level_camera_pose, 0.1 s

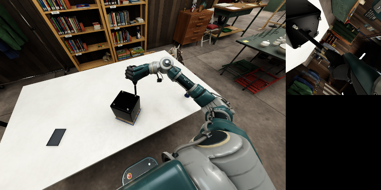R -100 345 432, -86 11 50, -49 10 -86, 0, tips 36 65 102, 20 35 72, 5 34 72, -9 30 68, -20 29 67. Base. Head -25 52. Camera 714, 0 79 61, 100 0 0
R475586358414511550451510414000t500500500i500500500m500500500r500500500l500500500 B500500500 E500500

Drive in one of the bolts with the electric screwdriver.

R475587358414512550451511414000t498507496i500506480m499509479r499512478l499511481
